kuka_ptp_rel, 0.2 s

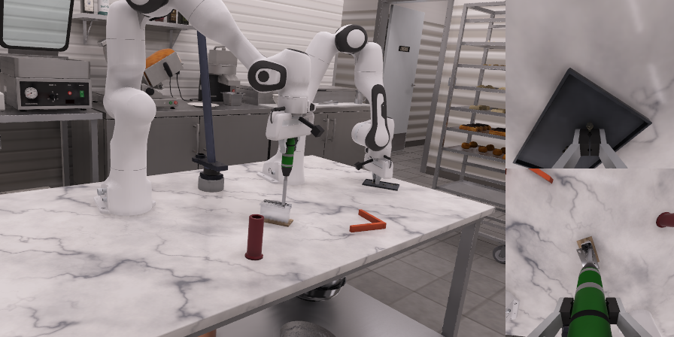R joints 85 -2 -41 134 -2 47 33, 417 -9 1005, 0 0 -100, 21 -98 0, 35. L joints -48 21 -4 154 17 5 -187, 276 684 775, 0 0 -100, -88 47 0, 2. Camera 1328 -910 1257, -74 62 -25, 63 77 6

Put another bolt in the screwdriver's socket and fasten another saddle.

R: PTP_REL {A1 -0.03, A2 0.26, A3 0.05, A4 0.21, A5 0.22, A6 -0.41, A7 -0.13}
R: GRIP(0.3)
L: PTP_REL {A1 1.57, A2 -2.55, A3 -1.52, A4 0.74, A5 -0.96, A6 2.06, A7 1.08}
L: GRIP(0.4)
